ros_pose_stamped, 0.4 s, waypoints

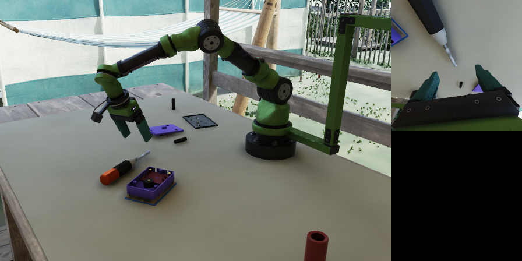R 412 -179 86, -40 -3 -92, 31 -94 -11, 86. Camera 923 905 548, -53 -77 -35, -83 56 1
pose: {position: {x: 0.4121, y: -0.1794, z: 0.0860}, orientation: {x: -0.965, y: -0.166, z: 0.202, w: 0.020}}
gripper: {position: 0.0861}

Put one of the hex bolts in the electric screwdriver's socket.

pose: {position: {x: 0.2880, y: -0.2666, z: 0.0975}, orientation: {x: -0.989, y: -0.043, z: 0.115, w: 0.080}}
gripper: {position: 0.0935}
